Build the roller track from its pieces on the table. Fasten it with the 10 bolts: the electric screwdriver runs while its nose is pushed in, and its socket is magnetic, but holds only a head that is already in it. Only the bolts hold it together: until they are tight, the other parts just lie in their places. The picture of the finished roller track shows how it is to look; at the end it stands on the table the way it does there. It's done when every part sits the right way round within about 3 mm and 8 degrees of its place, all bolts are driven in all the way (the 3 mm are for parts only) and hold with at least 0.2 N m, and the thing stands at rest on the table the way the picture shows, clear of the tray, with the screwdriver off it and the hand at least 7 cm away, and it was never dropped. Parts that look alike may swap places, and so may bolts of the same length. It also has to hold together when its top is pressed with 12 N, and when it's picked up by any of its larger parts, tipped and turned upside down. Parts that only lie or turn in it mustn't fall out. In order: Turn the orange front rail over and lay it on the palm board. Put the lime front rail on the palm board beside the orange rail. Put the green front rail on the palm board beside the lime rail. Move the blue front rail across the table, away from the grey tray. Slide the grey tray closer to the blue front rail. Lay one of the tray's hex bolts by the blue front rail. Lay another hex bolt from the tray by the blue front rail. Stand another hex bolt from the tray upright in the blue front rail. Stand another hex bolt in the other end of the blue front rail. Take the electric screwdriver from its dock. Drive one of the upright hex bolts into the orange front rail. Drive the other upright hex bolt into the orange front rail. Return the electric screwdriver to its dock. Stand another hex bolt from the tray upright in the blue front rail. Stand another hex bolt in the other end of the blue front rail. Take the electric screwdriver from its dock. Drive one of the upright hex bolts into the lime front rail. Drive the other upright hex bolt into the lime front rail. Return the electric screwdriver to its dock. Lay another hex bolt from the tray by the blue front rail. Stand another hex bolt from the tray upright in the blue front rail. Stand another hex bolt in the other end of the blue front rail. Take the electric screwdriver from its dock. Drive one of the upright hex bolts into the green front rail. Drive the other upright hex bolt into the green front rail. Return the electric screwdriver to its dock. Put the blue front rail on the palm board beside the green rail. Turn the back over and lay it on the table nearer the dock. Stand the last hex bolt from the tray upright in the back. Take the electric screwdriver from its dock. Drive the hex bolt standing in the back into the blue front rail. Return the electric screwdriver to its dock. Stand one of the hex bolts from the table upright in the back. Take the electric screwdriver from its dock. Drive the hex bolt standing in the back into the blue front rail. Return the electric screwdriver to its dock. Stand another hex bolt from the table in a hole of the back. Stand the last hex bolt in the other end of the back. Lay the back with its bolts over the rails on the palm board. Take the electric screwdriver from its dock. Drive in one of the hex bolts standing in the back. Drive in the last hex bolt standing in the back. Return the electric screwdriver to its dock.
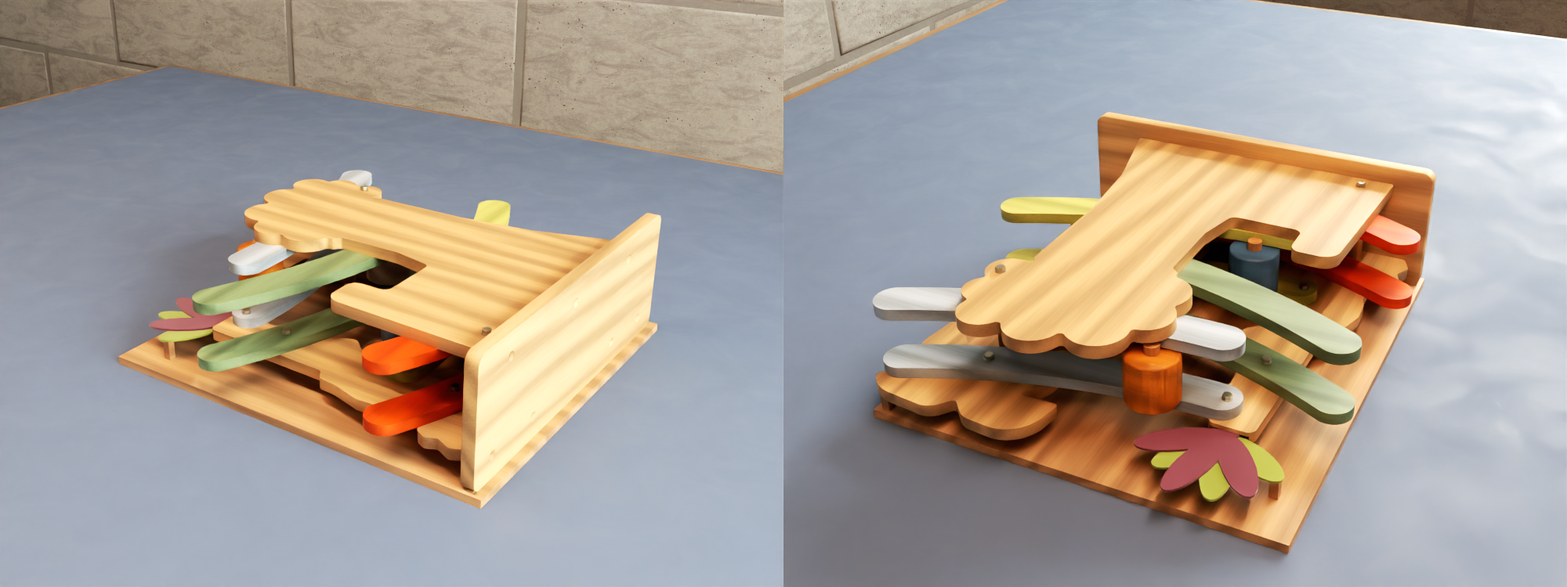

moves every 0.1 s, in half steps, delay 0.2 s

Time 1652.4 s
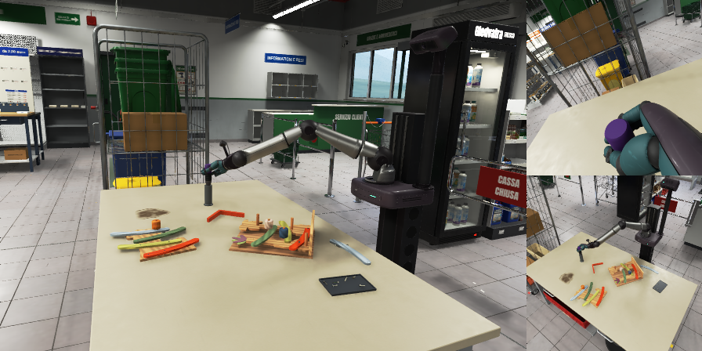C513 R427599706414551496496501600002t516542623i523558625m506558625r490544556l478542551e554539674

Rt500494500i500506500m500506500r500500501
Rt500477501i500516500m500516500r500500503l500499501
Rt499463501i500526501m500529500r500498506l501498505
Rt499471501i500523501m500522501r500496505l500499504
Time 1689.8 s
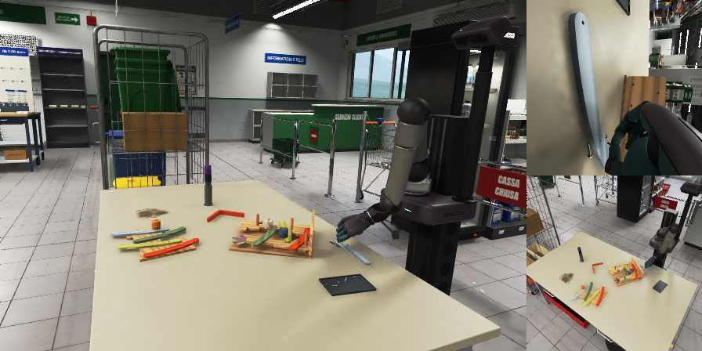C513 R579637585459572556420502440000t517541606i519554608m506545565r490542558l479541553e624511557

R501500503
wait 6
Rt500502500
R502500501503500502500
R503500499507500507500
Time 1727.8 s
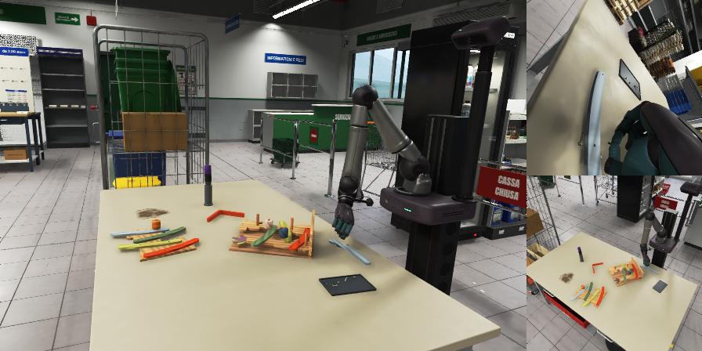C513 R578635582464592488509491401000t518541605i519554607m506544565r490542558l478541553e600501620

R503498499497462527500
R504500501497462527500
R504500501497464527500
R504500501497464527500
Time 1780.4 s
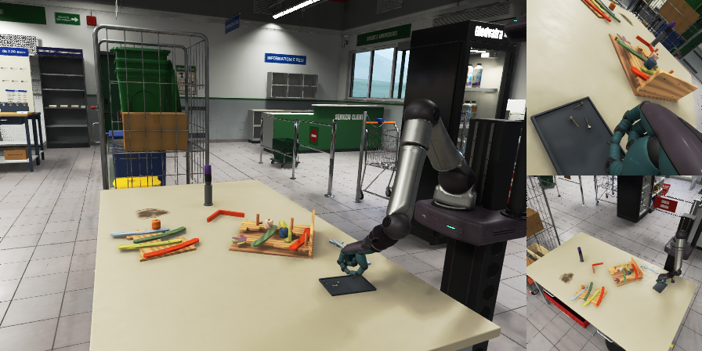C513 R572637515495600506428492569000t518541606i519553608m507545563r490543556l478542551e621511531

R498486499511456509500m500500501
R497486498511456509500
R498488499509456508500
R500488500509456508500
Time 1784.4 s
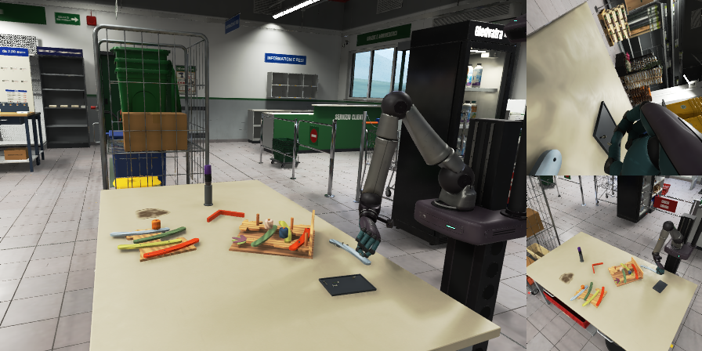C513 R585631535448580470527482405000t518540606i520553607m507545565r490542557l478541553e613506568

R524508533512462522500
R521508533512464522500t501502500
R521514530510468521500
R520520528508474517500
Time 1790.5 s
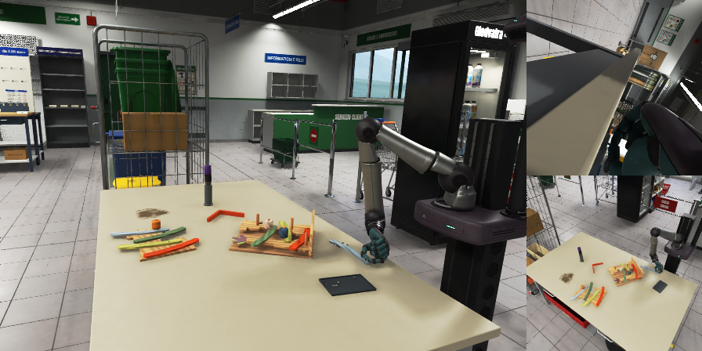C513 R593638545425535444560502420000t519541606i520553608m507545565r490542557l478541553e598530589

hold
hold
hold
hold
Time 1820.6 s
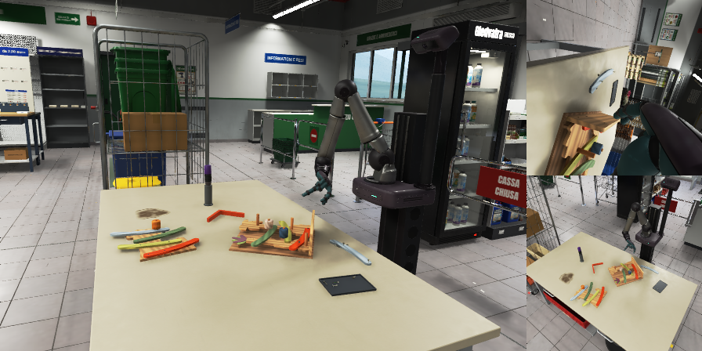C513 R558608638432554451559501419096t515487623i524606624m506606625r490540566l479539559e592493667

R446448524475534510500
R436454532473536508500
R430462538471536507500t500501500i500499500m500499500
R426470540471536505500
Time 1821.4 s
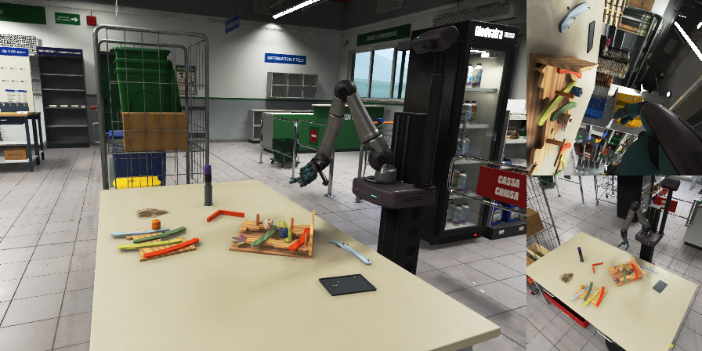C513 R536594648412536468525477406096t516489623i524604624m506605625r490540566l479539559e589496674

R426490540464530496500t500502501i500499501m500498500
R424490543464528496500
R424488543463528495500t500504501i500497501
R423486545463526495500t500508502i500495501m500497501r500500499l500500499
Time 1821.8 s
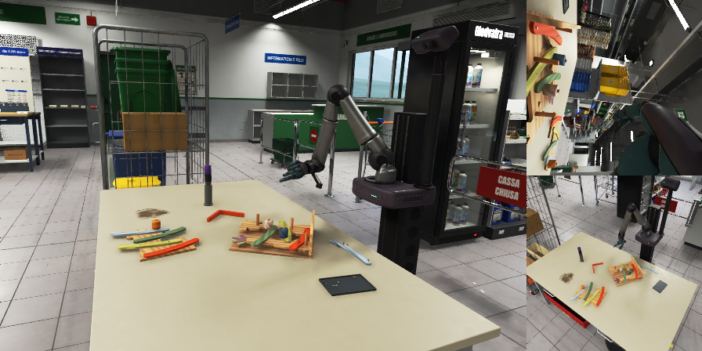C513 R524592655408532477509460409096t515491624i524603625m506603625r490540566l479539559e585500677

R425488542462526492500t500511502i500494501m500495501r500500497l501500497
R425490542462524492500t500511502i500495501m500494501
R426492543461524491500t500505501i500498500m500497500r500500497l501501497
R429494542462522489500t500505500i500497500m500497500r500500497l500500498
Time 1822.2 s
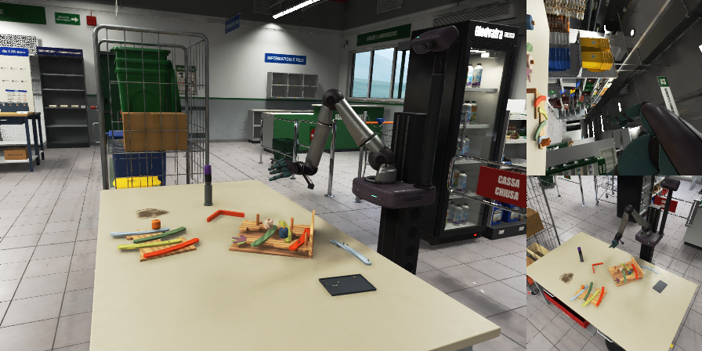C513 R509591664406532485492439421082t515500626i524596627m506599626r490540564l479539558e579505683

R434494543460522488500t500501500i500499500m500499500l500500498
R436494542460520488500t500504500i500498500m500498500r500500497l500500498
R438496543460518488500t500500499l500501498
R440496544460518488500t500503500i500498500m500498500r500501497l500501498
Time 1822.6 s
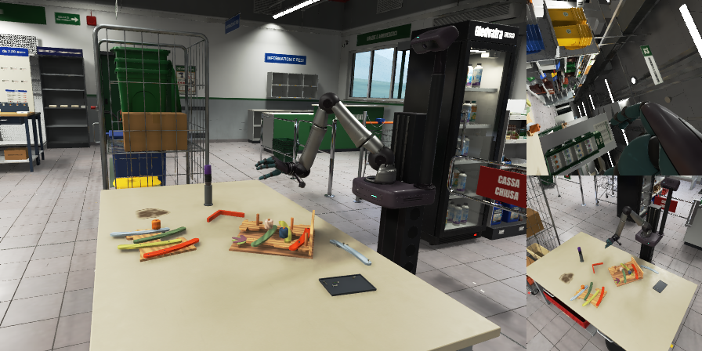C513 R496590671407535490478423440074t515506627i524594627m506596626r490540561l479539555e577509686

R443498544458518487500t500500499l500501498
R445500543458518487500t500504500i500498500m500497500r500501498
R448502542458516487500t500500499i500499499m500499499r500501498l500501499
R449502541458514487500t500504499i500497499m500497499l500501499
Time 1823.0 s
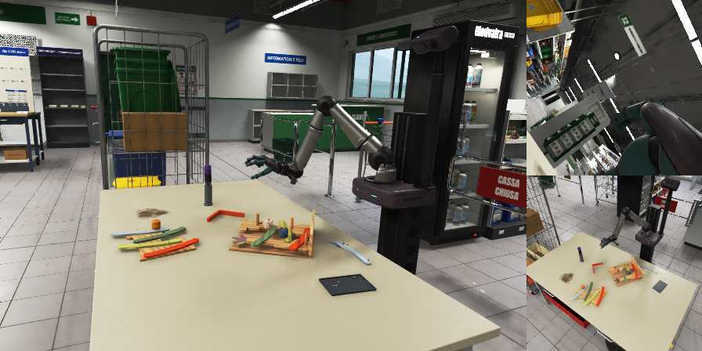C513 R486590679409539490467413464070t515508626i524592627m506594626r490541558l479541552e575513690

R452502540459514485500t500501499r499501499
R453502539459514485500t500491499i500503499m500501500r500499507l501498506
R456504538459514485500t500491499i500503499m500501500
R457504536459514485500r500499506
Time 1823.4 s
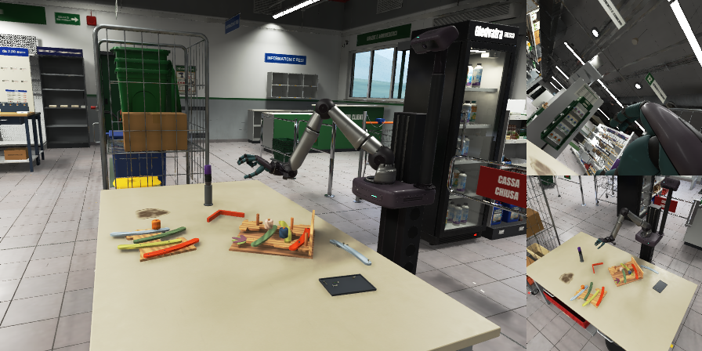C513 R477591686411544487457410489064t515511625i524589626m506591625r490542556l479542551e574516694

R460504536459514485500t500499499i500499500m500499500
R463504535459514485500r500500502l500500502
R463504535457514486500t500503500i500497500m500498500r500500503
R464504536457514486500t500501500i500499500r500500502l500500502
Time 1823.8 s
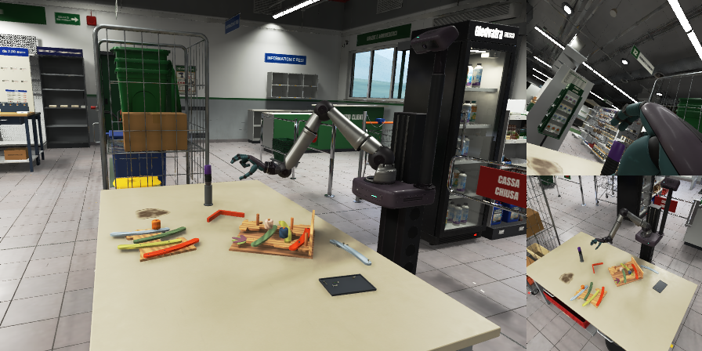C513 R469592692414548483450415515074t515503624i524591625m506592625r490541563l479539557e574518696

R466504537459514485500i500499500
R470506535459514485500
R469506532459514485500
R470506531459514485500
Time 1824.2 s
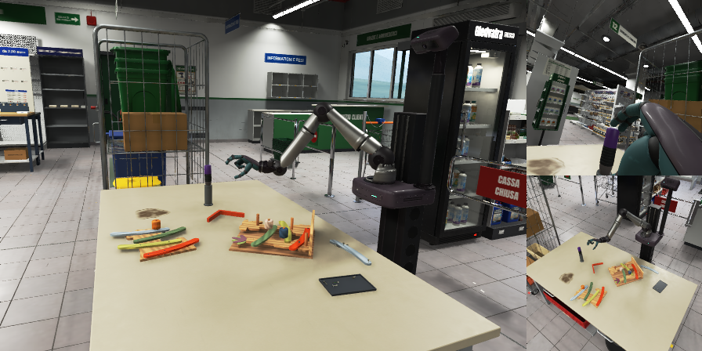C513 R462593699416550477445426540071t515504624i524589625m506590625r490541566l479539559e574520699

R471506529459514485500
R469506525459516485500
R469508522458516487500
R470510521458518487500
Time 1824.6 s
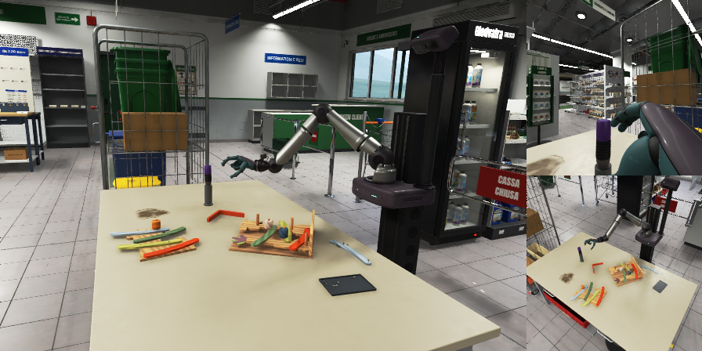C513 R457595704419551471444444561071t515504624i524589625m506590625r490541566l479539559e574522701

R472514520461518486500
R469512518461520486500
R466512516461520486500
R464514515462520489500
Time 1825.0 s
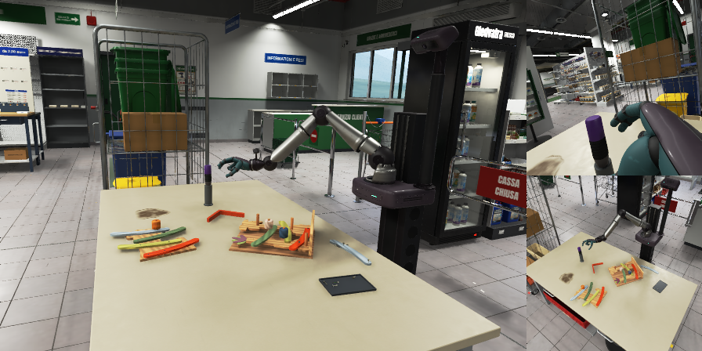C513 R451597707419549467447466578071t515504624i524589625m506590625r490541566l479539559e572524702

R466516511463520490500
R468514508468520491500
R473510501474516492500
R480506501483512493500
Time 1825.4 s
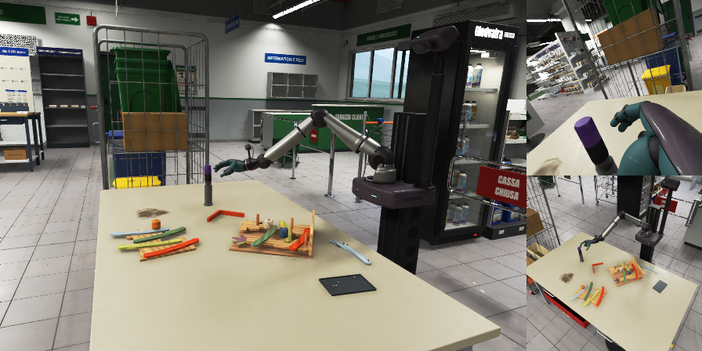C513 R445600710419547465456488589071t515504624i524589625m506590625r490541566l479539559e569527698

R488502500491508496500
R496498499496504499500
hold
hold
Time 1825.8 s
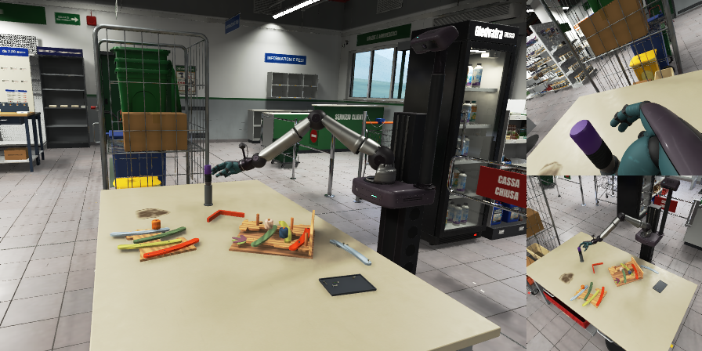C513 R441601710418546466462499592071t515504624i524589625m506590625r490541566l479539559e566528694

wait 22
R498498499
R491496496
R479498491498500499500
R471498486498500496500
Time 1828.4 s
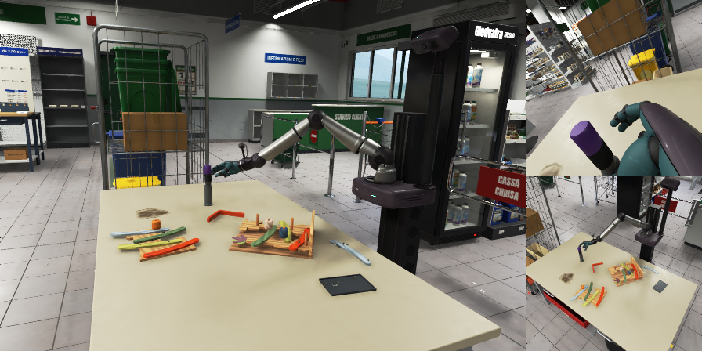C513 R441601710418545466462499592071t515504624i524589625m506590625r490541566l479539559e566529694

R466500482
R463498480498500496500
R461496479
R461494479498500499500
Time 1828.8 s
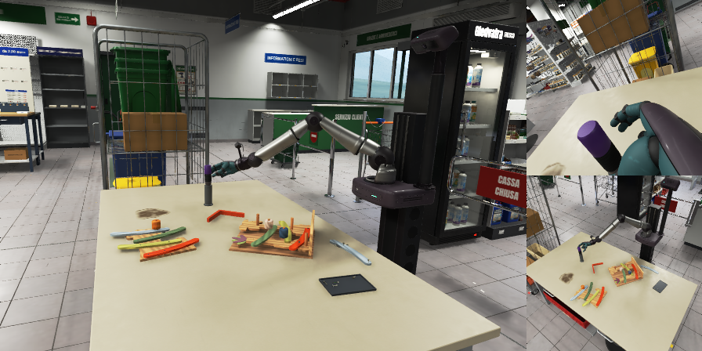C513 R435601708418546466462501592071t515504624i524589625m506590625r490541566l479539559e562532688

R467494481498500499500
R476494486
R487496491
hold
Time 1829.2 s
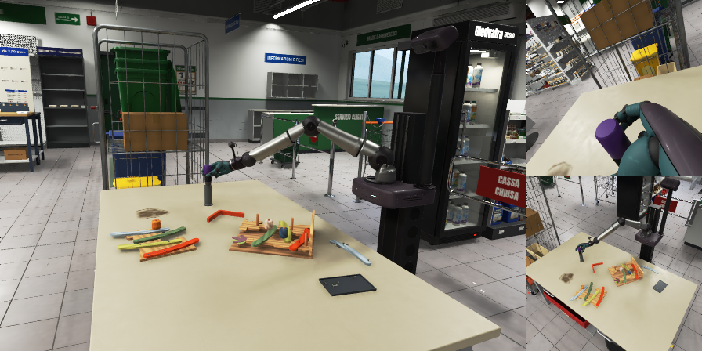C513 R428601705419547465462503592071t515504624i524589625m506590625r490541566l479539559e558537681

Rr500500501
Rt500505500i500496500m500496500
Rt500513500i500488500m500488500
Rm500488500
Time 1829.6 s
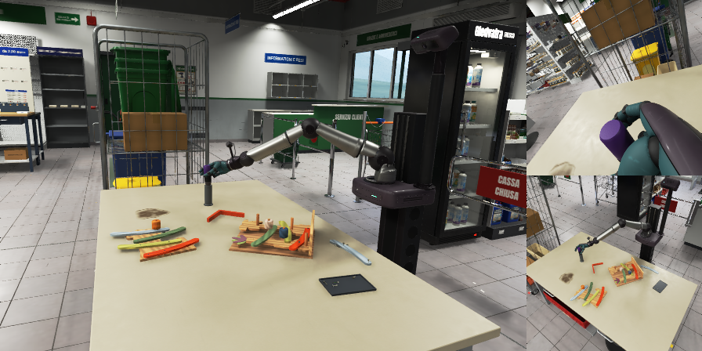C513 R427601704419547465462503592071t515504624i524589625m506590625r490540565l479539559e557537679

Rt500504500i500498500m500499500
Rt500507500i500497500m500498500r500500499l500500498
Rt500512499i500494500m500495499r500500497
Rt500513499l500500497
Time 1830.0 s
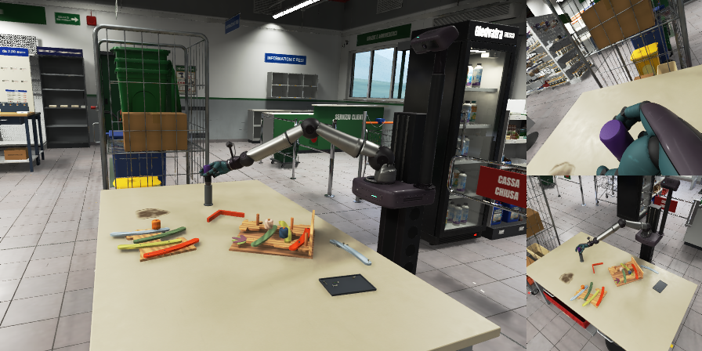C513 R427601704419547465462503592051t515515624i524580625m506581625r490540565l479539559e557537679

Rt500497500i500499500m500498500r500500502l500500502
Rt500499501i500497500m500498501
Ri500495500m500496501
Rt500503500i500495500
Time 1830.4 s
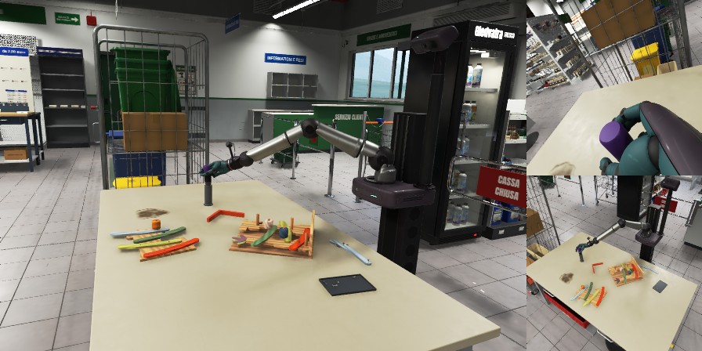C513 R427601704419547465462503592037t515523624i524574625m506576625r490540564l479539558e557537679

Rt499500500i500499500m500498500
Rt500505499i500498500m500498499r500500501l500500499
Rt500509498i500496499m500496499r500501498l500500497
Rt501513497i499494498m500495498r500500497
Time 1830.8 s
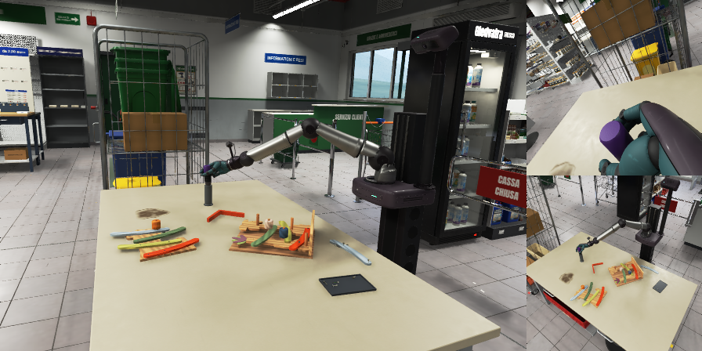C513 R427601704419547465462503592032t515524624i524570625m506572625r490540565l479539560e557537679

Rt501510498i499495499m500495499r500500497l501500497
Rt501507498i500496499m500496499r500500497l501500498
Rt500504499i500498500r500500497l501500498
Rt500504499i500498500m500498500l500500498
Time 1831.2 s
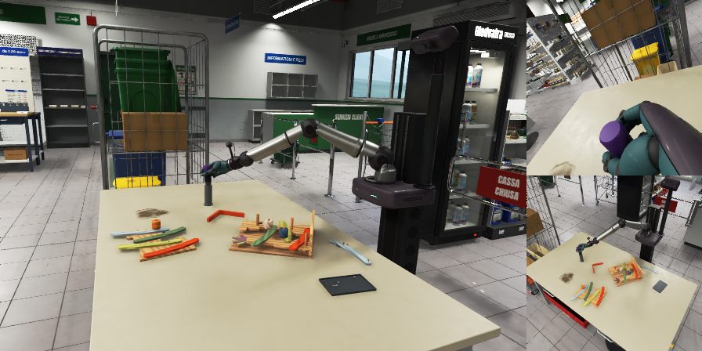C513 R427601704419547465462503592015t516535622i523564624m506566624r490540562l479539556e557537679

Ri500498500m500498500r500500497l500500498
Rt500504500i500498500m500498500l500500498
Ri500498500m500498500r500501497l500501498
Rt500504499i500498500m500498500
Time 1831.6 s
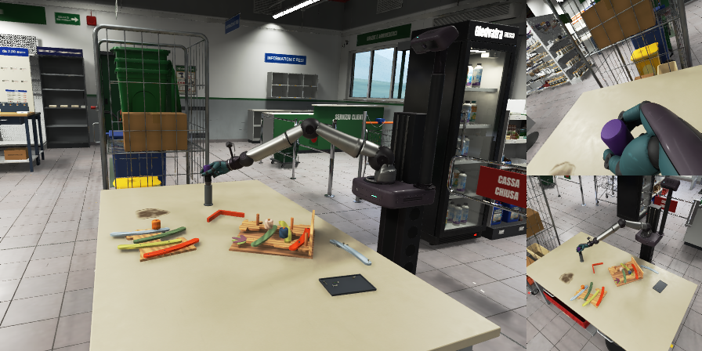C513 R427601704419547465462503592010t516537621i523561624m506563623r490541559l479539554e557537679

Rt500505499i500498500m500497500l500501499
Ri500497500r499501499l500501499
Rt500505499
Ri499496499m500498499r499501499l500501499
Rt500506498r500501499
hold
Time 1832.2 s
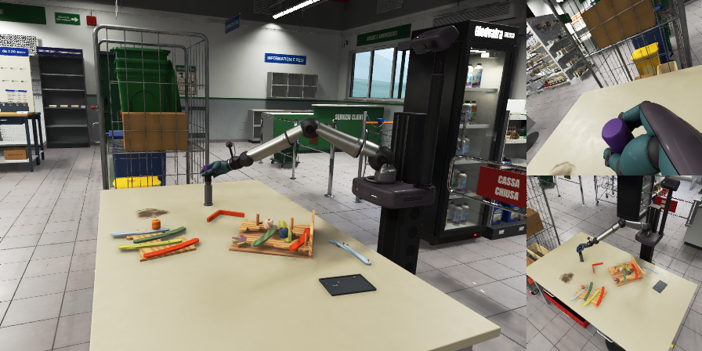C513 R427601704419547465462503592005t516539622i523559624m506560623r490543556l478542551e557537679

hold
Rm500498500
hold
R503496499
R503490499
R503480499
R502460501
R503438502
R505422503t502506499
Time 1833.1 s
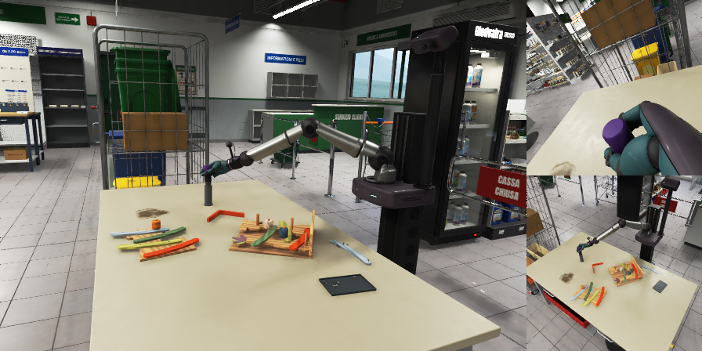C513 R427600704419547465462503592005t515539622i523559624m506560624r490543556l478542551e557536678

R508414503
R507414500m500498499
R506416499i500496499
R503418499t502507498m500497499
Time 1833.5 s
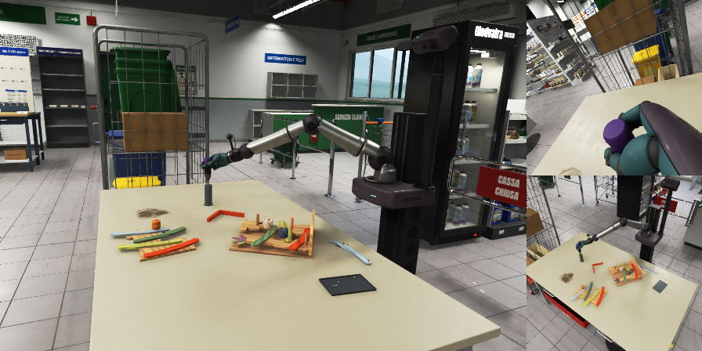C513 R427587704419547465462503592005t515540622i523559624m506560624r490543556l478542551e559530673

R500422500
R501436498
R504454498
R504472498
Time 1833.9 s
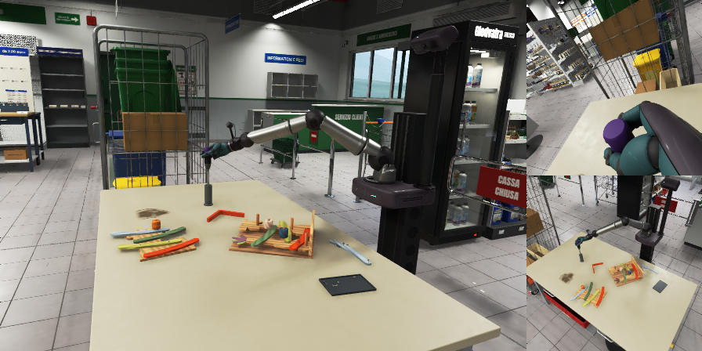C513 R427574705419547465462503592004t516540622i523559624m506560624r490543556l478542551e560526667

hold
R503494499
hold
hold
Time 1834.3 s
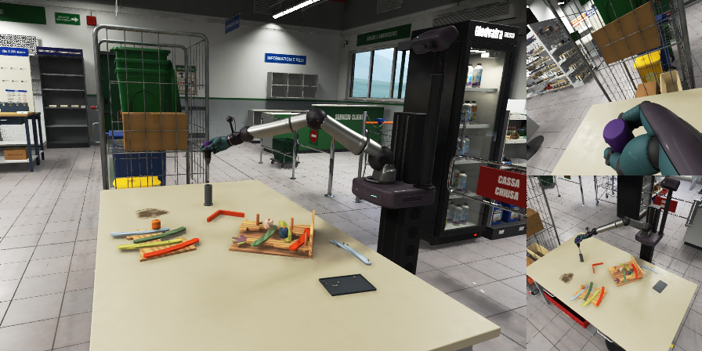C513 R427570704419547465462503592004t516540622i523559624m506560624r490543556l478542551e561526666

Rt502507498
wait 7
Rt503507498
hold
hold
Rt502507498
hold
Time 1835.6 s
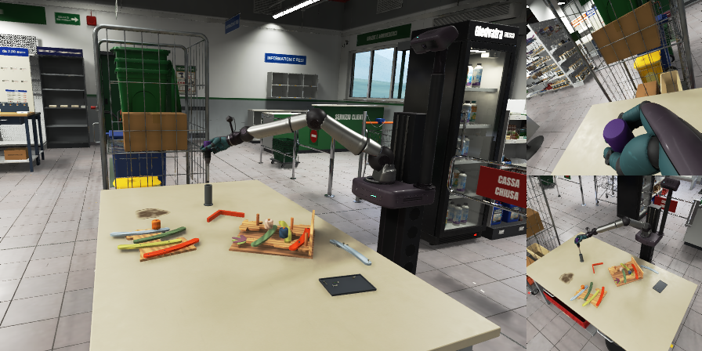C513 R427570704419547465462503592004t517540622i523559624m506559624r490543556l478542551e561526666

hold
hold
Rt501507498
hold
hold
Rm500497499
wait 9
Rm499497498
hold
Ri500496500
Rm500497499
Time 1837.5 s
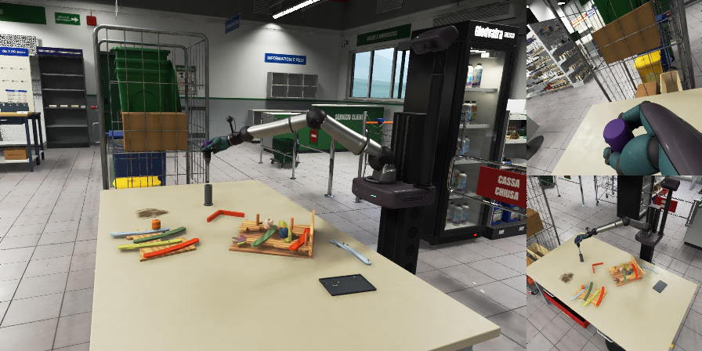C513 R427570704419547465462503592004t516540623i523559624m506559624r490543556l478542551e561526666

hold
Ri499495498
hold
hold
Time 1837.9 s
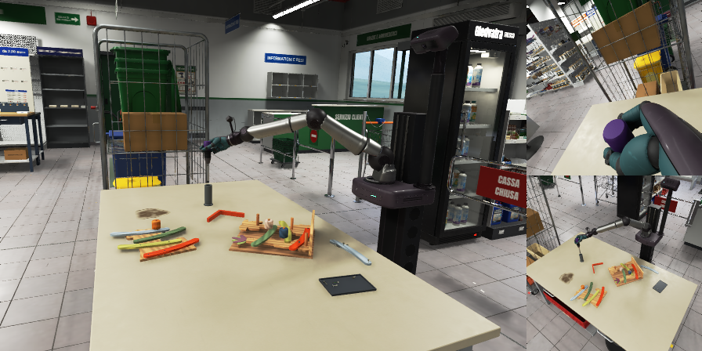C513 R427570704419547465462503592005t516540623i524559625m506559624r490543556l478542551e561526666

hold
hold
Rt502508497
hold
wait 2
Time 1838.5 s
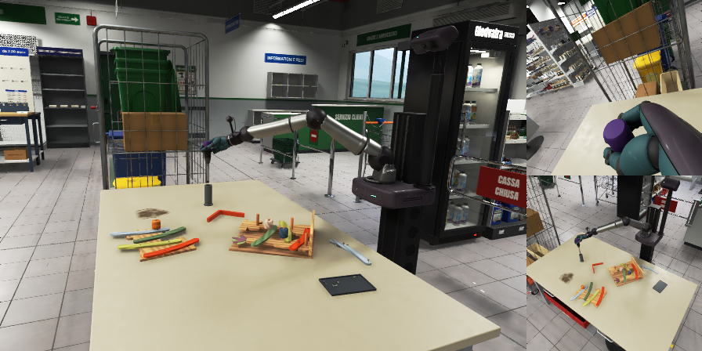C513 R427570704419547465462503592004t516540622i523558624m506559624r490543556l478542551e561526666

Rt501507498
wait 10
R508490496499498497500
R511482490500494493500
R521468483500486488500
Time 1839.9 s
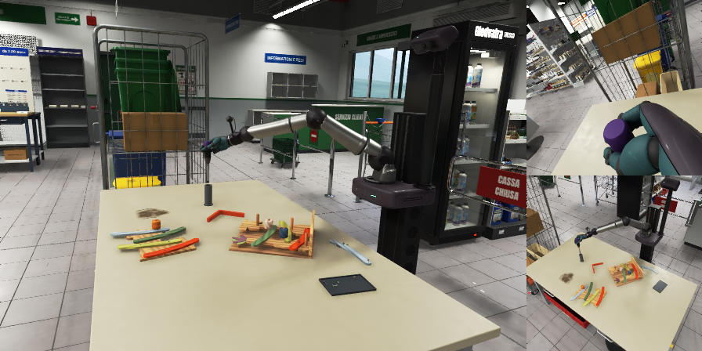C513 R427570704419547465462503592004t516540622i523558624m506559624r490543556l478542551e561526666

R532458473502478482500
R542450461503472478500
R548450448502466475500
R556460436501462472500
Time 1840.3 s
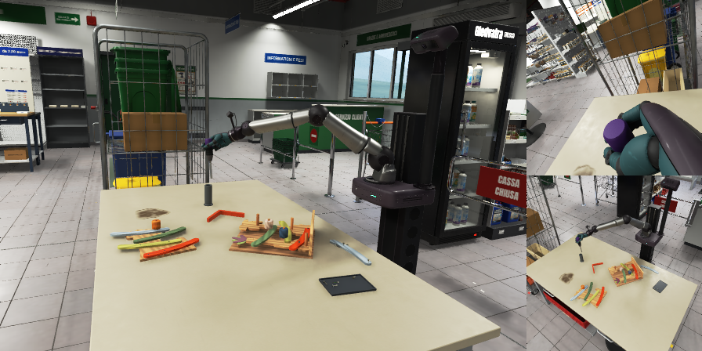C513 R430565701426553458454506589004t516540622i523558624m506559624r490543556l478542551e563522667

R561470432502460475500
R569476428502458475500
R573478426503456478500
R576484421502456479500e534462499
